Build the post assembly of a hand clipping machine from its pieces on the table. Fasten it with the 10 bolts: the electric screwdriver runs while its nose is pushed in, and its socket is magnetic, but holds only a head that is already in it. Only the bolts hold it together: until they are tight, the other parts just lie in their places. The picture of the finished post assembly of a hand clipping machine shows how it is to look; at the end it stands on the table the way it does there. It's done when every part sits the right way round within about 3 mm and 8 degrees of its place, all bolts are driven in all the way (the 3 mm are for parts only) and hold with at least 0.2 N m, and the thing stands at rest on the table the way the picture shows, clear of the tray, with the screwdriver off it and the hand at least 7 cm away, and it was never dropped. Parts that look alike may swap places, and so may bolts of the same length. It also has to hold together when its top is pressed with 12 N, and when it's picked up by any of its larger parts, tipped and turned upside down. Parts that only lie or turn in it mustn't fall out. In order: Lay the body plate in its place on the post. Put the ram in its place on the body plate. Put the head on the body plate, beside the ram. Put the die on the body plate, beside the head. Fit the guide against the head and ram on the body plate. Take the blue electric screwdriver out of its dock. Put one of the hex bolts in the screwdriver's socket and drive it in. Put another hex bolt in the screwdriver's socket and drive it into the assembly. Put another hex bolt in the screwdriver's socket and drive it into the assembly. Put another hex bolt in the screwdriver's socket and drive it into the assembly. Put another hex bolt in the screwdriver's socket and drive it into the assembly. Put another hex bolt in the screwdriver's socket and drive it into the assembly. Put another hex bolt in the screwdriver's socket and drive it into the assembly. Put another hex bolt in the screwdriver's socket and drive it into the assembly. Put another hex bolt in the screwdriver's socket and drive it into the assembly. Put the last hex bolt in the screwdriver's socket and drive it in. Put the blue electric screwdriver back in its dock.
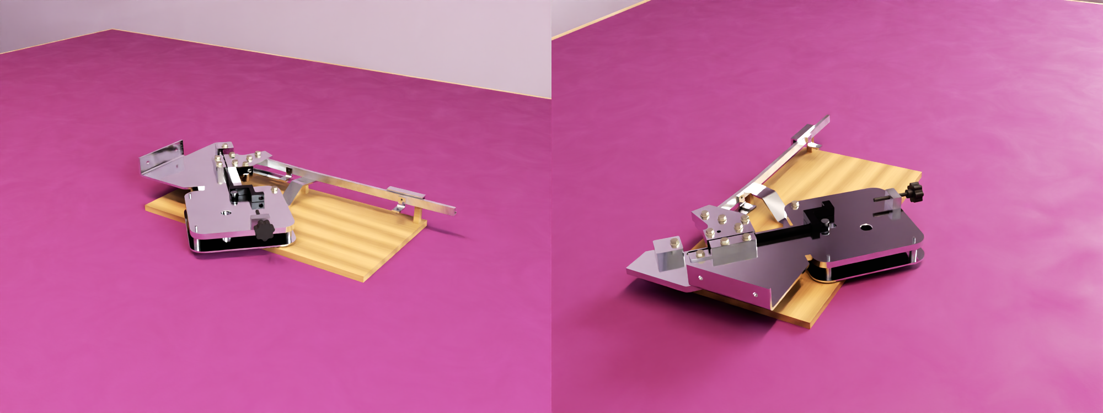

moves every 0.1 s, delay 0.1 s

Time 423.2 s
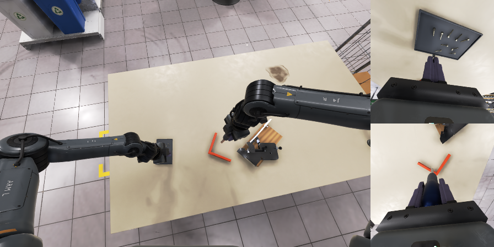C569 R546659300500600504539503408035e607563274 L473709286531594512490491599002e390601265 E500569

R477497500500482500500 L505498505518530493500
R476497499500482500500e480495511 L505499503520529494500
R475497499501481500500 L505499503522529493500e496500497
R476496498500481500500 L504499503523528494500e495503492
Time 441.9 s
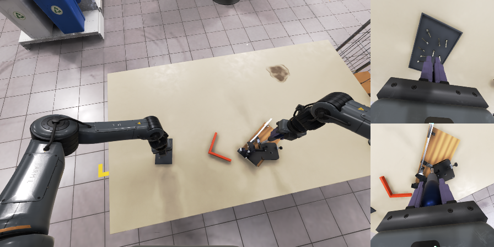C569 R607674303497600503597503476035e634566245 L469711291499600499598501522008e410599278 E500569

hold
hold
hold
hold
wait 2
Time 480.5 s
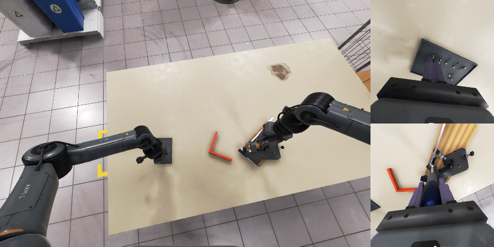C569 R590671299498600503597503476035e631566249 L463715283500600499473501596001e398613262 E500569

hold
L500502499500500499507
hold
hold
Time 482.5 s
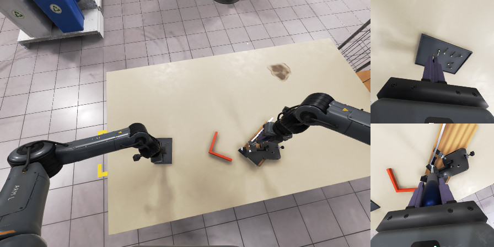C569 R590671299498600503597503476035e631566249 L464705284507600502487499599002e393609262 E500569

L508498504510531487500e480490491
L508499505512531488500
L509498505514531488500
L509498505515530488500
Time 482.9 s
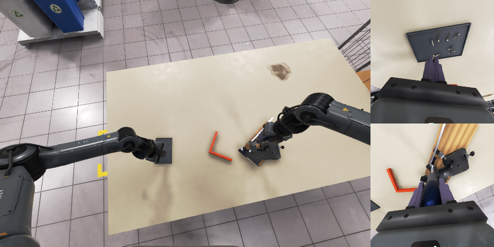C569 R590671299498600503597503476035e631566249 L468704287526596509532482593002e385605259 E500569

L507499504516529489500
L507499505518528490500
L507499505520527490500
L507499505521527490500
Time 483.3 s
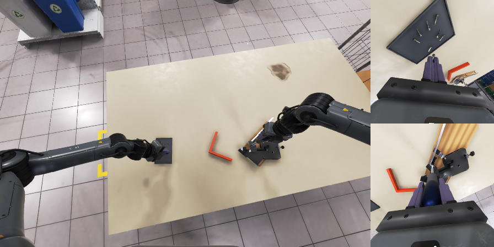C569 R590671299498600503597503476035e631566249 L473703289547587516563454563002e380603255 E500569

R500503500 L507499504523526491500e496499496
L507498505524524492500
L507498505525523492500
L507498503526522492500
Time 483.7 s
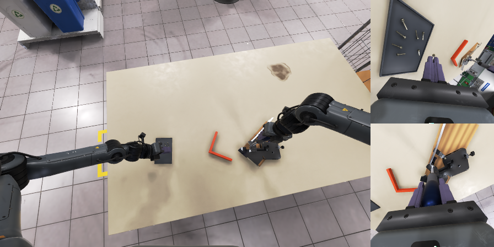C569 R590672299497600503597503476035e631567249 L477701291565572522571431516002e378603253 E500569

R500503500 L507497503528521492500
L506497503528519493500
R500503500 L506497504529518493500
L507497504530517493500
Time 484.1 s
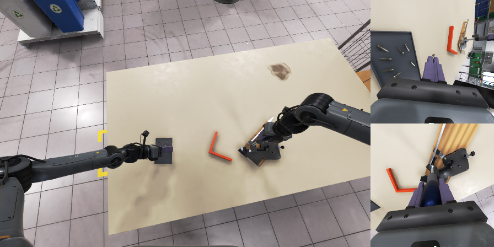C569 R590672299497600503597503476035e631567249 L480700292580554526560428465002e378606251 E500569

R500504500 L508497504531515493500
L507496504532513493500
L506497503533511494500e514514501
L505497503533510494500
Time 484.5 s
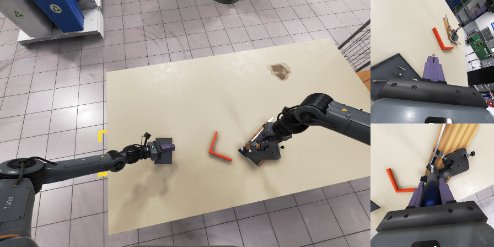C569 R590672299497600503597503476035e631567249 L483698293591532528541450423002e382612251 E500569

L506496503533508494500
L508498504531506495500
L514504505525504496500
L518508506517502497500
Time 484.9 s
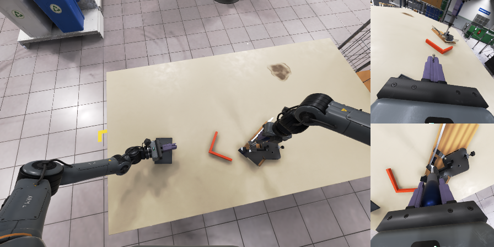C569 R590672299498600503597503476035e631567249 L486698293596511527528490405002e390619250 E500569

L517508505
L511506503502500500500
R500504500 L504503502500500500500
hold
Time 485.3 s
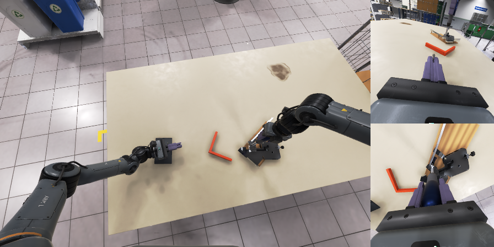C569 R590672299497600503597503476035e631567249 L492701295596506527527500404002e399626249 E500569

R500503499
hold
hold
R500503500
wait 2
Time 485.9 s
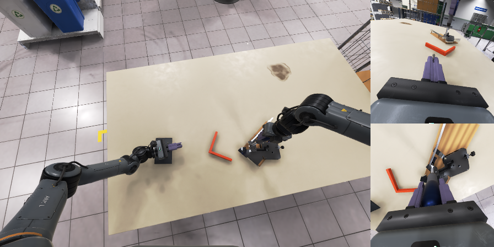C569 R590672299497600503597503476035e631567249 L492701295596506527527500404002e400627249 E500569

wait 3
R500501499
R500497499
R500492499
R500484499
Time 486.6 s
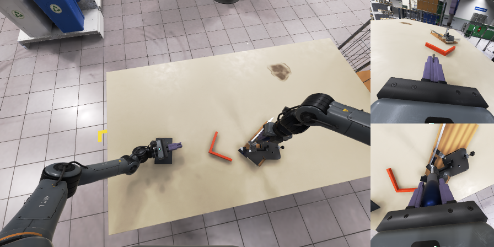C569 R590671299498600504597503476035e632567249 L492701295596506527527500404002e400627249 E500569

R496475500
R487471501500498500500
R475474501500496500500
R463485501499494500500
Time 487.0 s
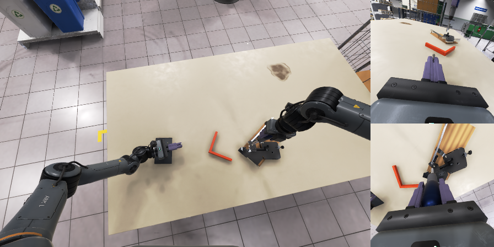C569 R586661299498600504598503478035e632564247 L492701295596506527527500404002e399627249 E500569

R455493502499493500500e479494530
R451495502500493500500
R451494502500493500500
R451494499500493500500
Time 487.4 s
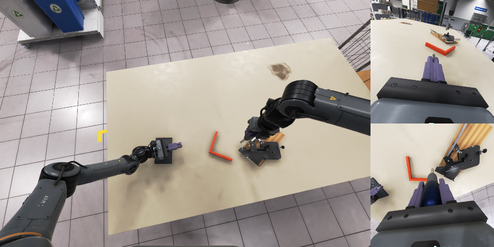C569 R566657300498600503599503488035e624561259 L492700295596506527527500404002e399626250 E500569

R450495498500493501500e468497530
R450497498500493501500 Le503499499
R451498499500493500500e464499527
R452496497500492500500 Le497502502
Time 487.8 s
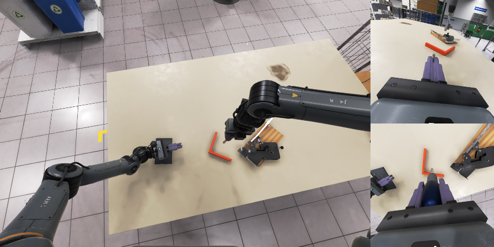C569 R544657299497600503600503499035e610561272 L492701295596506527527500404002e400626249 E500569

R452492498500492500500
R453494498500493500500e457489521
R454496498500493501500e456489518
R453495499500493501500 Le499501500
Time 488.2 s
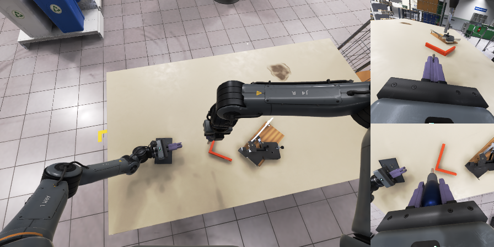C569 R523655297497600502599503510035e592559283 L492702295596506527527500404002e400627249 E500569

R452496500500493500500e455498512
R452496500500492500500
R453493502501493500500
R459499500500494500500
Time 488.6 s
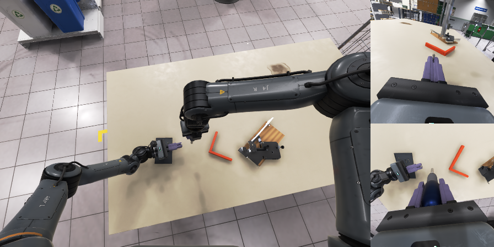C569 R502653297496600502598503522035e573557288 L492701295596506527527500404002e400627249 E500569

R468503497500495500500
R484508498500497501500
R497510501
hold
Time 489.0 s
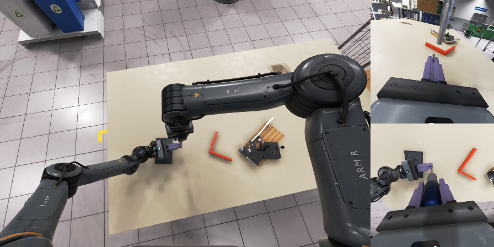C569 R490656296496600501596504527035e559559289 L492701295596506527527500404002e400627249 E500569

hold
R499499500
hold
hold
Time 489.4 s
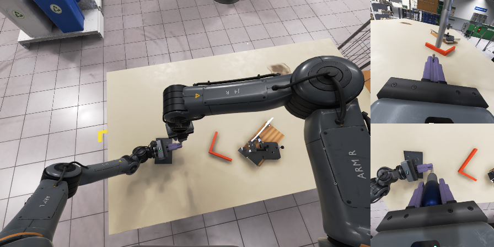C569 R491656297496600501596504527035e560560289 L492701295596506527527500404002e400627249 E500569

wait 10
R500502501
R500506503
R500507503
R500507502
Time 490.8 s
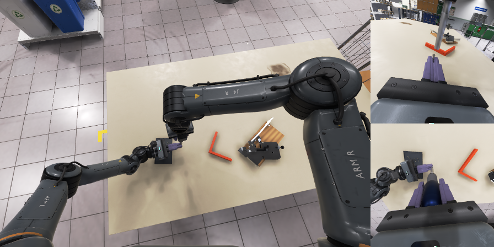C569 R491658297496600501596504527035e559561289 L492701295596506527527500404002e400627249 E500569

R501506501
R501504500
R500502500
R500502501
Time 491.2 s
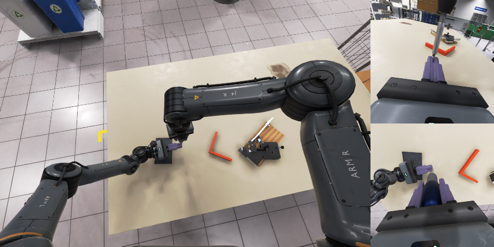C569 R491661297496600501596504527035e559563289 L492701295596506527527500404002e400627249 E500569

R499502500
hold
R500500499
R501500499
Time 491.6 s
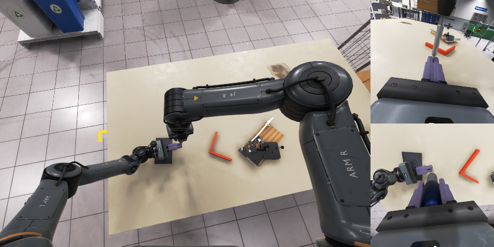C569 R491662297496600501596504527035e559563289 L492701295596506527527500404002e400627249 E500569

hold
R502501500500501499500
R502501502500509499500
R501501503500519499500
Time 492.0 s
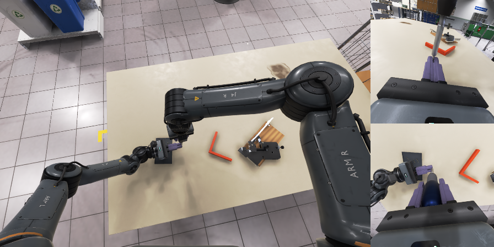C569 R491662297496600502596504527035e559563289 L492701295596507527527500404002e400627249 E500569

R500500502500526499500e498505500
R499500501501530499500 Le499501500
R498500499501532499500e498506500
R499501498500532500500e497497500
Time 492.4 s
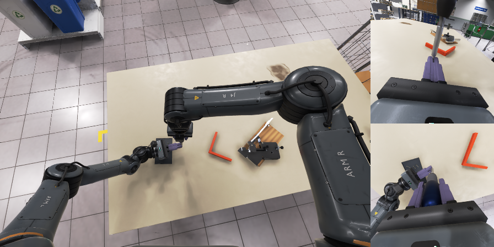C569 R492663298497600503599503491035e559567289 L492702295596506527527500404001e400627249 E500569

R500499498500531500500 Le502499499
R502500499500531500500e502502500
R502502499500529500500
R502500501499526500500e501499500
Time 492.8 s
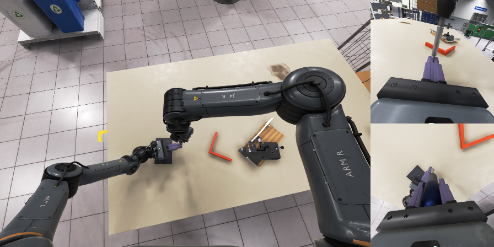C569 R493663298498600504584504445035e559567289 L492702295596506526527500404002e400627249 E500569

R501502503499521500500e497495500 Le498501501
R500501503500517499500
R498501501500510499500
R496501500501502499500
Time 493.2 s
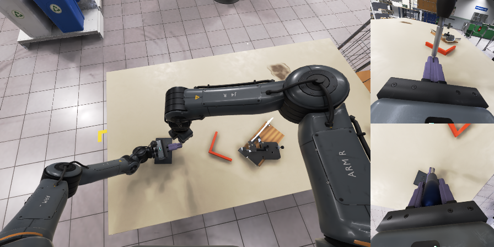C569 R494662298499600504561503421035e559566289 L492701295596507527527500404001e400627250 E500569

R498502498501488500500
R499502498500474501500
R501502498500465501500e498490500
R502502499500461500500 Le500501500
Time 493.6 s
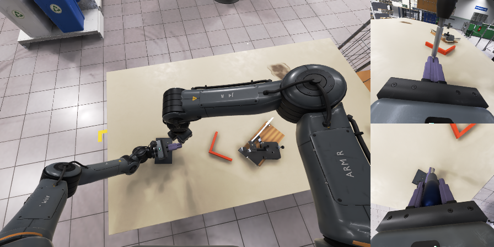C569 R493663298499600504572503431035e558565289 L492701295596507527527500404001e400627250 E500569

R502503500500459500500e497489500
R502503500499460500500e498494500 Le496502502
R500500501500462499500
R499503501500466499500
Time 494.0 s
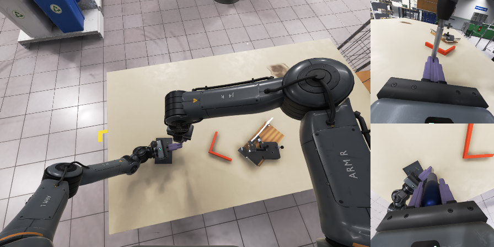C569 R492663298497600503599504483035e557561289 L492702295596507527527500404002e400627250 E500569

R498501500500473500500
R499502499500481500500
R500502499500489500500
hold
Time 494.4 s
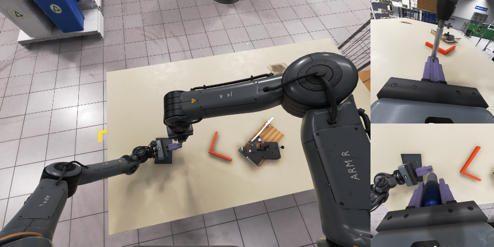C569 R491663297496600502597503524035e555558289 L492701295596507527527500404002e400627250 E500569

R501501500
R501500501
hold
R500500500
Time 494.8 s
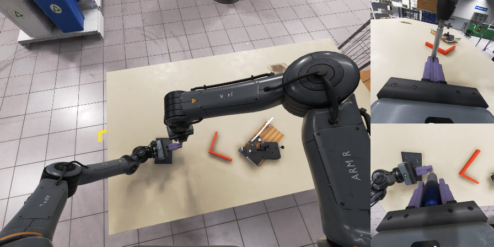C569 R491663297496600502596503528035e556558289 L492701295596507527527500404002e400627250 E500569

hold
R500501500
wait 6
R500500500
R500496500
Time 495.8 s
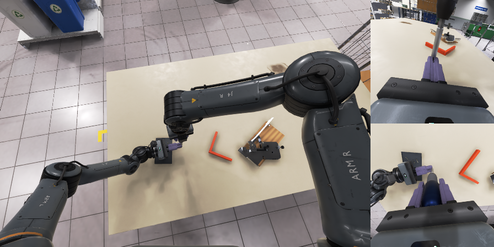C569 R491663298496600502596503528035e556557289 L492701295596507527527500404002e400627250 E500569

R500491499
R501486498
R501483497
R501489498
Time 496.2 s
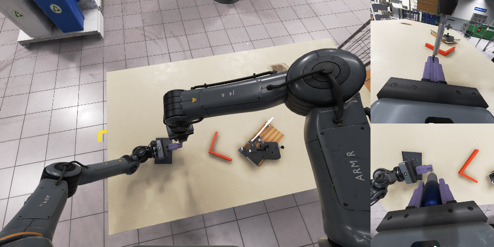C569 R491659297496600502596503528035e557555289 L492700295596506527527500404002e400627250 E500569

R500496498 L500501500
hold
hold
hold
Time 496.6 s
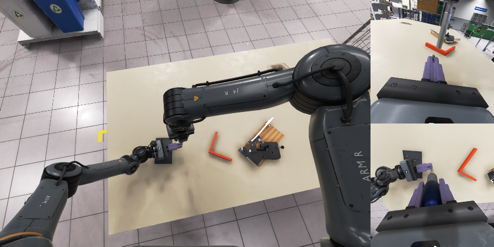C569 R491657296496600502596503528035e557554289 L492701295596506527527500404002e400627250 E500569

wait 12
R500501502
R499505504
R499507503
R499507501
R500506501
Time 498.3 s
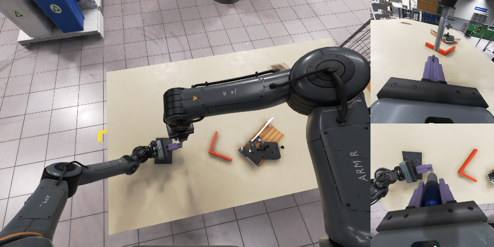C569 R491659297496600501596503528035e557555289 L492701295596506527527500404002e400627250 E500569

R500505501
R499503501
R499502500
R499501500
